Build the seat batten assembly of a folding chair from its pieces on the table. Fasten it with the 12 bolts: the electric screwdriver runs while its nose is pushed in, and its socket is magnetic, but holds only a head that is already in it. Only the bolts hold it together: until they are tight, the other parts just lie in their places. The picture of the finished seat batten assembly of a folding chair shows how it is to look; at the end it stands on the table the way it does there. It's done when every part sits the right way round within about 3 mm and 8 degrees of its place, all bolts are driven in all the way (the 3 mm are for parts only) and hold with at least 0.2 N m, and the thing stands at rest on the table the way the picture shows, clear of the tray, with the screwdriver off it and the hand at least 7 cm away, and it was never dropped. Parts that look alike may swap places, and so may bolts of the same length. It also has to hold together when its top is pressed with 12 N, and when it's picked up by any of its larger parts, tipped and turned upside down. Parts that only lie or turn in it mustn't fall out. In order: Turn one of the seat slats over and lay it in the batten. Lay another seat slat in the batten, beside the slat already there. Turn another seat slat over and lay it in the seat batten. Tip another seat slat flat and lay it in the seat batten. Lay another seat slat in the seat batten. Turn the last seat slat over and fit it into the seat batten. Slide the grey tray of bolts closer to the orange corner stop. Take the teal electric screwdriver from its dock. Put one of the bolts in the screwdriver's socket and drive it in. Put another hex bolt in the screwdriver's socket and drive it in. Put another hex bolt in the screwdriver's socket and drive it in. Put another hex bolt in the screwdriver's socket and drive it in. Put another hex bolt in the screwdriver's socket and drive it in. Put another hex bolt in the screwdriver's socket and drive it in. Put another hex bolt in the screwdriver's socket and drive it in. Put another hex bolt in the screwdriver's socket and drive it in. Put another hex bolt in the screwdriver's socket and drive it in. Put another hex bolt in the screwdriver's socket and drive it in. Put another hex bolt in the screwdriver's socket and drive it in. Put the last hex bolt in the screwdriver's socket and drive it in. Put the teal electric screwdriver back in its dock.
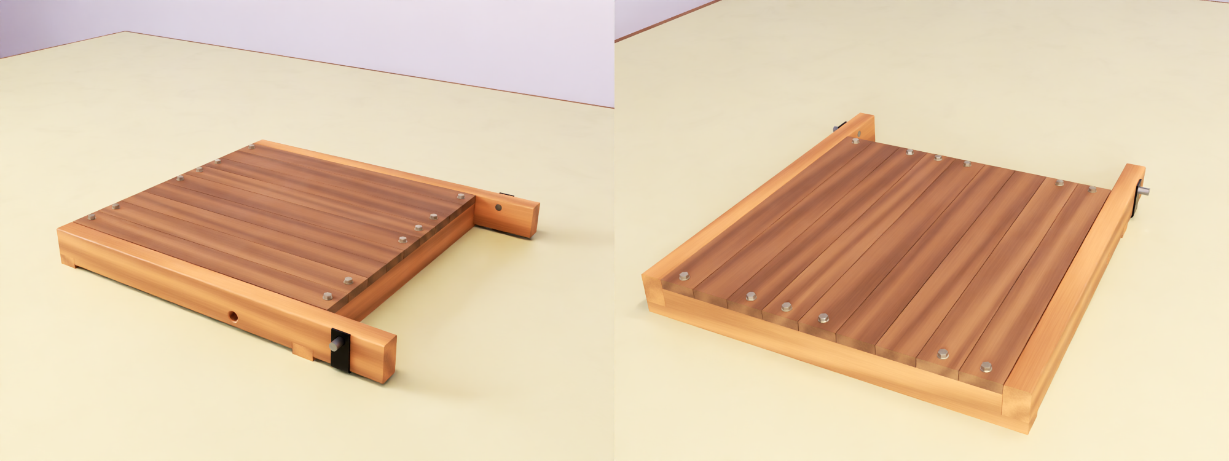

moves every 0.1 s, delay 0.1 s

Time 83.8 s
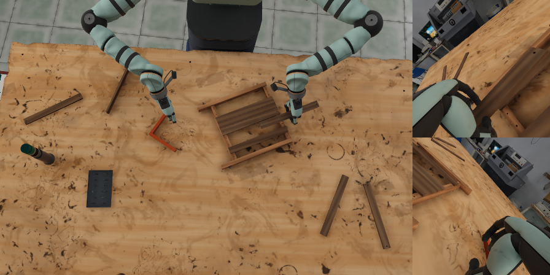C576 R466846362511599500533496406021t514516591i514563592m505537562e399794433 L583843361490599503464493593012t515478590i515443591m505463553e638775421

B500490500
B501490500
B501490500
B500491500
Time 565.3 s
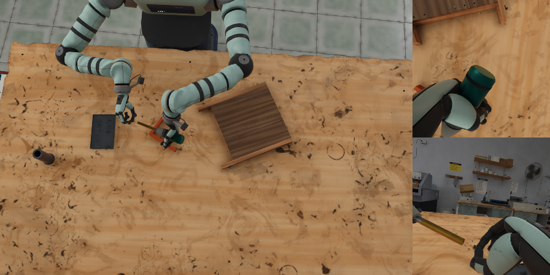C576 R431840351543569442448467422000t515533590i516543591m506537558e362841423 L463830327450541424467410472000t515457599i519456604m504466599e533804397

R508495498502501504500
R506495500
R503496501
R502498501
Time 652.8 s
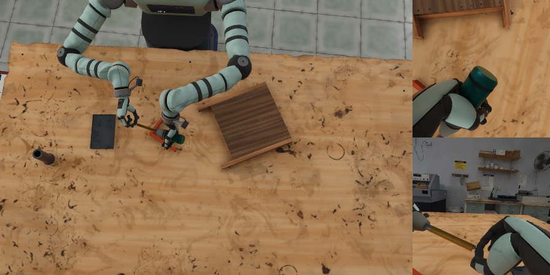C576 R434839349554566448451474417000t515534590i516543591m505536558e361842424 L465830326458539418471409471000t515456599i520456604m504466599e532807396

hold
R501499501t500502499
hold
R501500501
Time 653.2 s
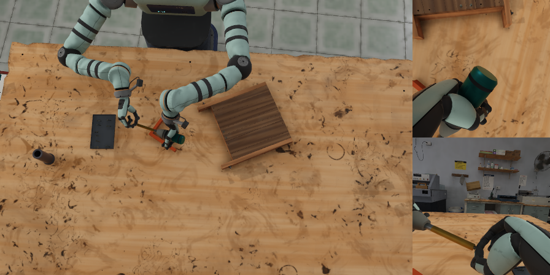C576 R435839348554566448451474417000t514534590i516544591m505536558e362842424 L465830326458539418471409471000t515456599i520456604m504466599e532807396

hold
R501499501
hold
R501498501500500501500
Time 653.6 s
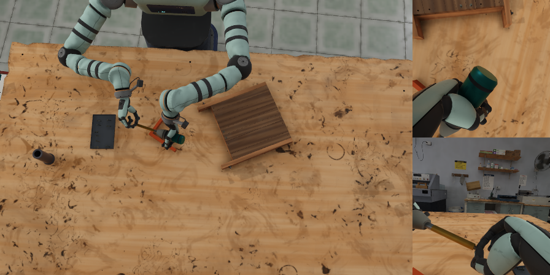C576 R435840348554566448451474417000t514534590i516544591m505536558e362842424 L464830326458539418471409471000t515456599i520456604m504466599e532807396

R501497501501501503500
R501496502503502506500
R501495502504503508500
R502496501504503508500
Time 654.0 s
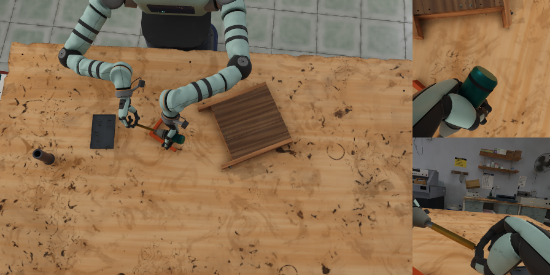C576 R435839348546573449451473417000t514534590i516544591m505536558e364840421 L465830326458539418471409471000t515456599i520456604m504466599e532807396

R502496501504502508500
R502496501504502508500
R501496501504503507500
R501497502504503507500
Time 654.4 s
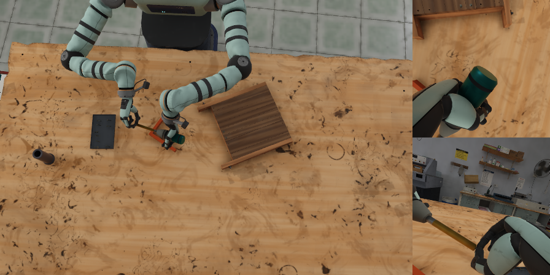C576 R435838348537580452451473417000t514534590i516544592m505536558e368837417 L465830326458539418471409471000t515456599i520456604m504466599e532807396

R502497502504502507500
R501496502503502507500
R501496502502502506500
R501497501502501504500
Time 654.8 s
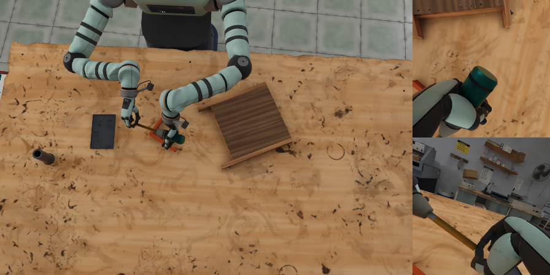C576 R434838349527585455451472417000t514534590i516544592m505536558e372835414 L465830326458539418471409471000t515456599i520456604m504466599e532807396

R501497501
hold
hold
R499499502498499497500
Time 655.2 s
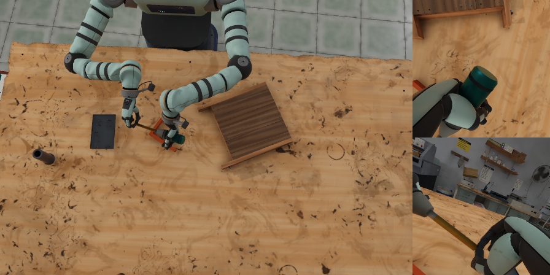C576 R434838349525586456451472417000t514534590i516544592m505536558e372835414 L465830326458539418471409471000t515456599i520456604m504466599e532807396

R498500503496497492500
R495501504495497490500e483507514
R491502505494497490500
R491502505495497491500
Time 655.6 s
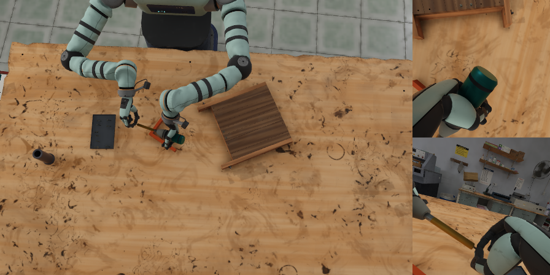C576 R433839350538579452451473417000t514533590i516544592m505536558e365837420 L464830326458539418471409471000t515456599i520456604m504466599e532807397

R491502505496498492500
R494501504497499495500
R498499502
hold
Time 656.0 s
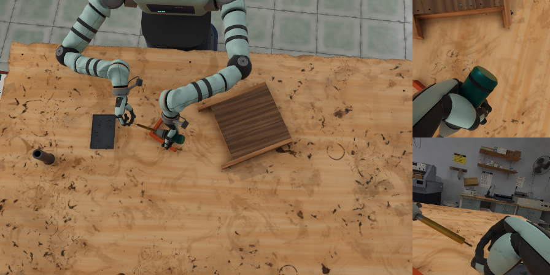C576 R430840351545573449451473417000t514534590i516543591m505536558e361840424 L464830326458539418471409471000t515456599i520456604m504466599e532807397

hold
hold
hold
hold
hold
hold
hold
hold
hold
hold
hold
hold
hold
hold
hold
hold
hold
hold
hold
hold
hold
hold
hold
hold
hold
hold
Lm500500501
hold
hold
Lm500501499
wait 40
R500498502
R495500504 L505496500
R489501505500499500500 L510495498500501500500
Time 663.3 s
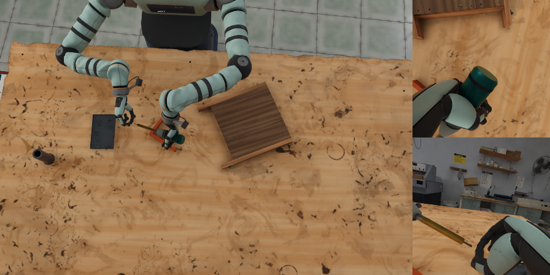C576 R428840351545573449451473417000t514534590i516543591m505536558e360840425 L466830326457539418471409471000t515456599i520456604m504466600e533807397

R482504506501498501500 L513495497499504499500
R475507507503497503500t500501500 L515495496498507498500
R469510504505494505500t500499500i500501500m500500501 L518495494496510497500i496519490
R467512501507491507500t500496500i499504500m500500502 L518494494495513496500
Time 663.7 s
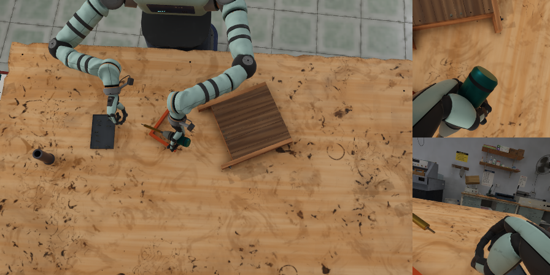C576 R418844353545577455457475413000t514534590i516543591m505536558e350837434 L471829323451538422466409478000t515456599i520456604m504466600e539807397

R467512499508489509500t500495500i499507500m500500504 L517495495495515496500i496519490
R467513497509488510500m500500502 L516496496494516495500t510483490m500501499
R467513495510488511500t500497500m500500502 L516496497494517495500
R466512494510488511500 L515495497494517495500
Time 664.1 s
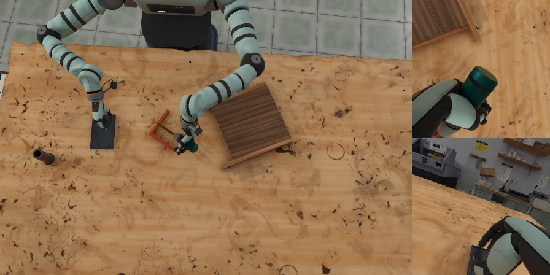C576 R403851352539588474477482404001t514529590i515550591m505536561e343828441 L478828321435535433456410496000t515457599i519455605m504466599e546808399

R466511494510488510500 L515495496494517495500m500501500e510507503
R468511495509488510500 L515495496494516495500
R472510496508489510500 L515496496494516496500
R477508498507491508500 L515496496494517496500
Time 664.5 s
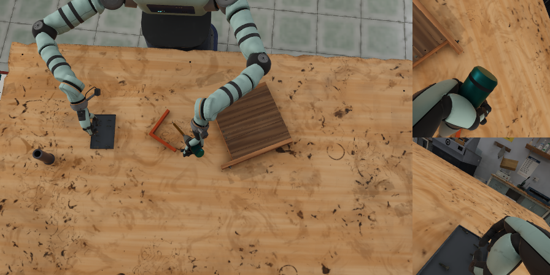C576 R388857350529596493496494400002t514528590i515550591m505536562e342824441 L484827319422535448451414516000t515456599i519455605m504466600e552809401

R485505499505494506500 L515495496494517495500
R491503499503496504500 L515495496494516495500
R496501500 L514496496494516495500
L513496495494517495500
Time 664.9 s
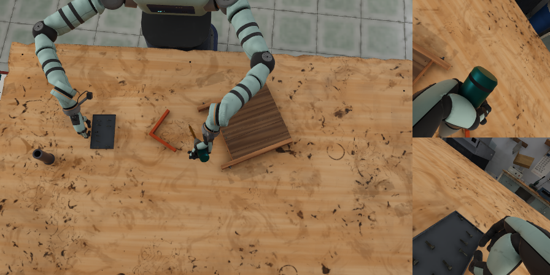C576 R383860349523597501503500400002t514528590i515550591m505536562e343824440 L489826317413537466452421537000t515457599i519455605m504466600e554809402

L513495496494517495500
L513495496494517495500
L513495496494516495500
L513494497493516495500
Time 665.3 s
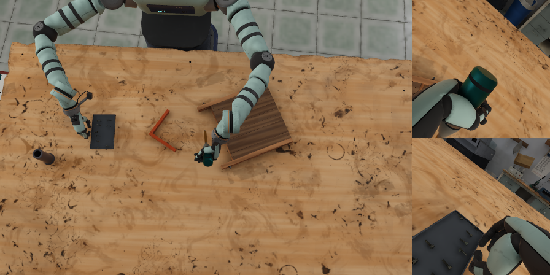C576 R383860349523597500503500400002t514528590i515550591m505536562e343824440 L495825315410541486458428556000t515457599i519455605m504466600e553808402

L513494497493516494500
L513496496494516494500
L512499497494515495500
L509502498495513496500
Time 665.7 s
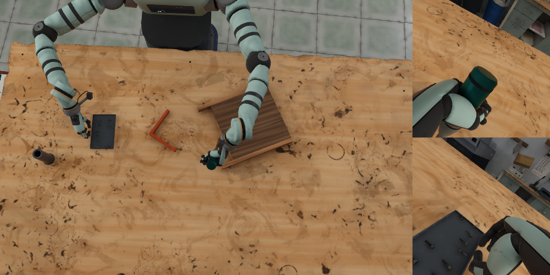C576 R383860349523597500503500400002t514528590i515550591m505536562e343824440 L501825312412548505471438572000t515457599i519455605m504466600e548806400

L507506500496509497500
L505509502497506497500
L503510503
L502508503
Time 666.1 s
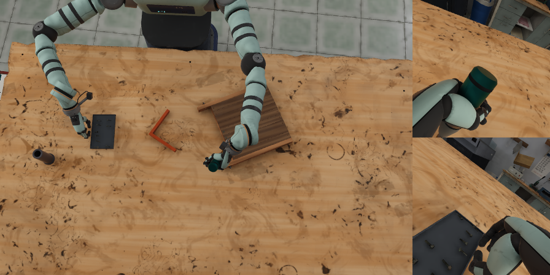C576 R383860349523597500503500400002t514528590i515550591m505536562e343824440 L503829312414550511475441577000t515457599i519455605m504466600e545807399

L501504503
hold
L500499503
hold
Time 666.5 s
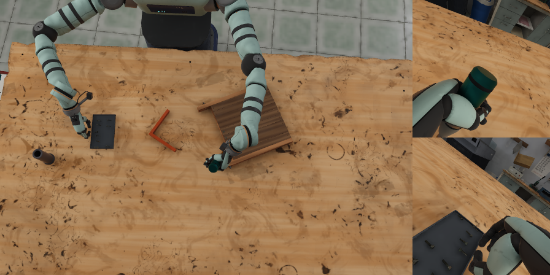C576 R383859349523597500503500400002t514528590i515550591m505536562e343824440 L503831312414550511475441577000t515457599i519455605m504466600e545808399

hold
hold
L501497504500501500500
hold
L500498503
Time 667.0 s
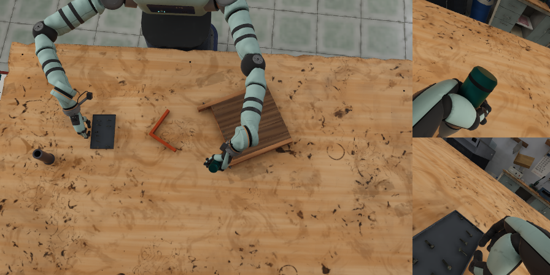C576 R383860349523597500503500400002t514528590i515550591m505536562e343824440 L503831312414550511476441577000t515457599i519455605m504466600e545808399

hold
hold
hold
hold
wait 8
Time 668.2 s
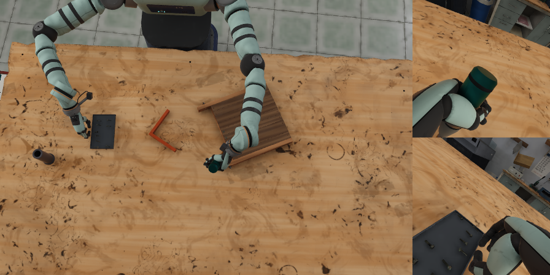C576 R383860349523597500503500400002t514528590i515550591m505536562e343824440 L503831312414550511476441577000t515457599i519455605m504466600e544808399

hold
hold
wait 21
L501500504
L501502505
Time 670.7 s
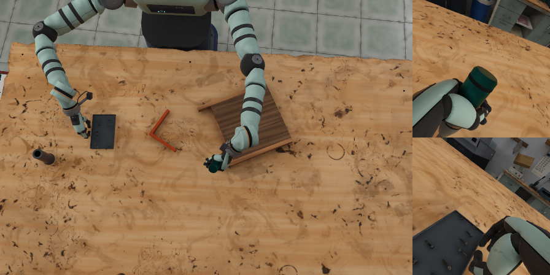C576 R383860349523597500503500400002t514528590i515550591m505536562e343824440 L503831312414550511476441577000t515457599i519455605m504466600e545808399

L501503506
L502503506
L502502506
L502501506
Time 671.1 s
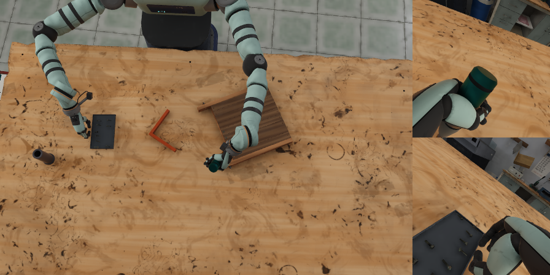C576 R383860349523597500503500400002t514528590i515550591m505536562e343824440 L503833313414550511476441577000t515457599i519455605m504466600e548810400

L502501505
L501500504
L501500504
hold
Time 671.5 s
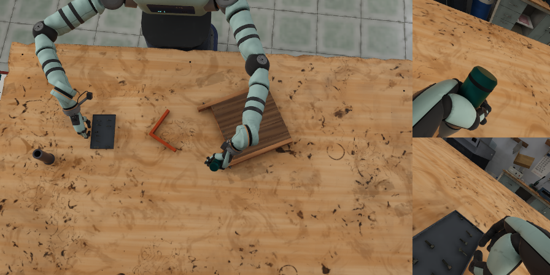C576 R383860349523597500503500400002t514528590i515550591m505536562e343824440 L504834314414550511476441577000t515457599i519455605m504466600e550811400

hold
Li496520489
hold
L501499503
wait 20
L502498504498499501500
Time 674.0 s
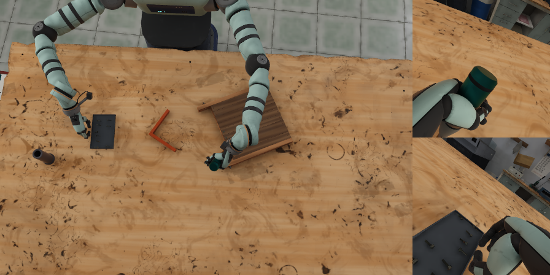C576 R383860349523597500503500400002t514528590i515550591m505536562e343824440 L504834314414550512476441577000t515456599i520455604m504466600e550811400

L504495508495499503500
L506491512491500505500
L508488515487500507500
L510486517486500509500
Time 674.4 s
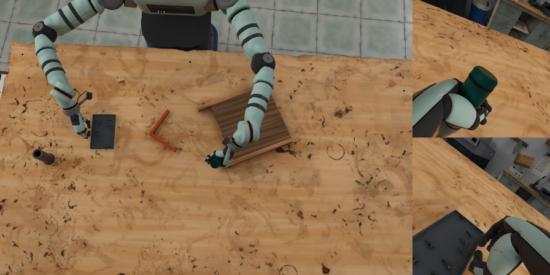C576 R383860349523597500503500400002t514528590i515550591m505536562e343824440 L505832317412547506478448582000t515456599i520455604m504466600e561815405

L511487519485500509500
L511489520485500509500
L511490521485500510500
L511492521485500510500
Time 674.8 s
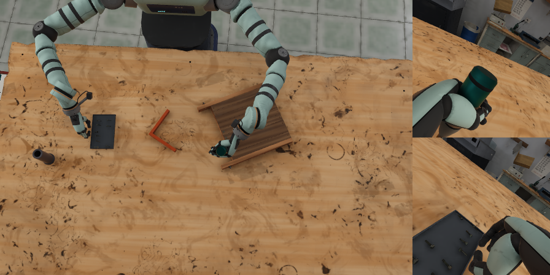C576 R383859349523597500503500400002t514528590i515550591m505536562e343824440 L509825325406535496484468593000t515456599i520455604m504466600e575822416

L512495521485500510500e517529523
L511496521486501509500
L509496517488501508500
L506496513491500506500
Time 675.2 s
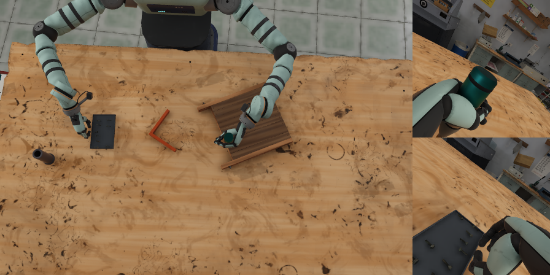C576 R383860349523597500503500400002t514528590i515550591m505536562e343824440 L514824332403523491487485598000t515456599i520455604m504466600e582832425

L504497509495500504500
L502498505498500502500
hold
hold
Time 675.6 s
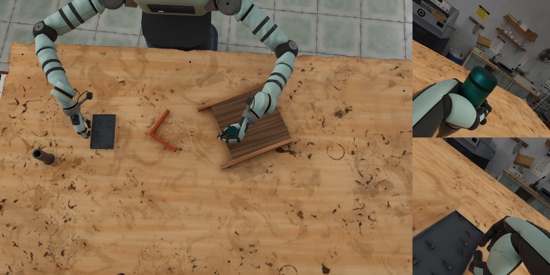C576 R383859349523597500503500400002t514528590i515550591m505536562e343824440 L515823335402517489487491599000t515456599i520455604m504466600e583835428

hold
hold
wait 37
R500498501500501500500i500501500 L500499502
R502501501500505500500 L500500502
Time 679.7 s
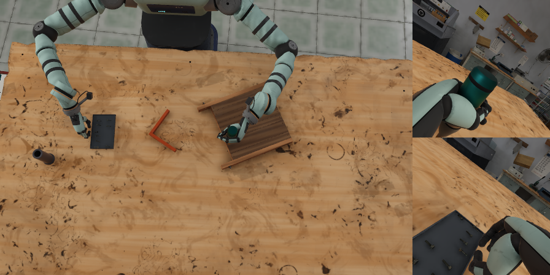C576 R383860349523597500501500400003t514528590i515551591m505536562e343824440 L515823335402518489487491599000t515456599i520455604m504466600e583835428

R504504502500510500500 L500502501
R505507502500514500500t500499500 L500504501
R506508501500516500500 L501505501500500500500
R507509501499516500500
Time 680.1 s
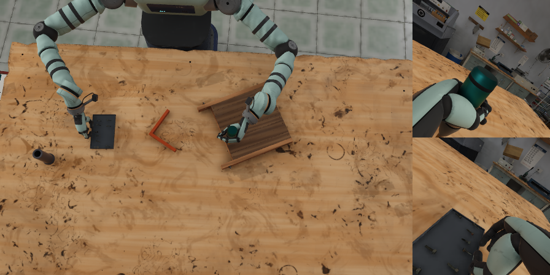C576 R385863350523597496483500402003t514528590i515551591m505536562e343824439 L515824335402518489487492599000t515456599i520455604m504466600e583836428

R506510501500513501500
R503509500500508501500 L500502501
R502508500
R501505501500500500500 L500503501
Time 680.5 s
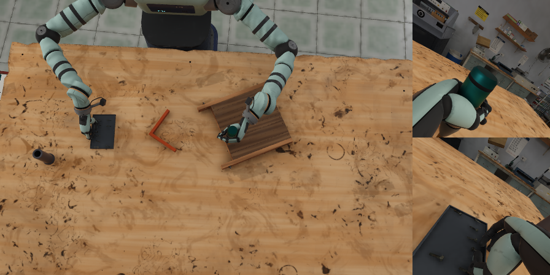C576 R387868350521597493470499405004t514527590i515551591m505536562e345827438 L515825335402518489487492599000t515456599i520455604m504466600e583836428

R501502501
L500503500
R500501500t500500501
hold
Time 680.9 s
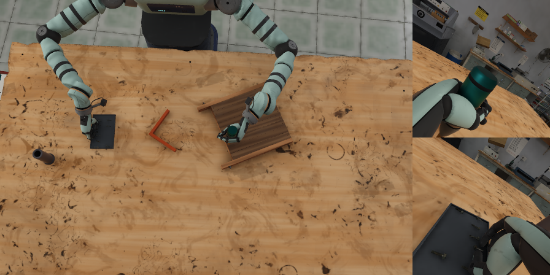C576 R387868350522597493470500405004t515527590i515551591m505536562e345827438 L515825335402519489487492599000t515456599i520455604m504466600e583836428

Rt500502501i500498500
Rt500505500i500495500
hold
Rt500504500i501495500
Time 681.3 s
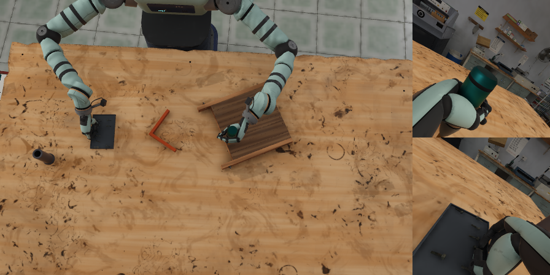C576 R387868350522597493470500405000t515531590i515548592m505536562e345827437 L515825335402519489487492599000t515456599i520455604m504466600e583836428

Rt500503500i501495500
hold
Rt500498500i499500500
Rt500500499i500499499m500500499
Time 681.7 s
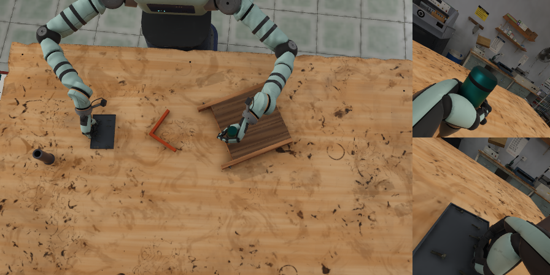C576 R387868350522597493470500405000t515533590i516544592m505536562e345828438 L515825335402519489487492599000t515456599i520455604m504466600e583836428

Rm500500498
Rt500502500 L500502501
R501498501m500500498
Rt500501500m500500498
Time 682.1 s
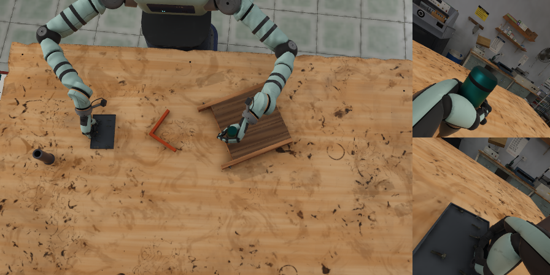C576 R387868350522597493470500405000t515533590i516544591m505536560e345827438 L515825335402519489487492599000t515456599i520455604m504466600e583836428

R500498500i500498500 L500503501
hold
Rm500500499
R501497500t500502499
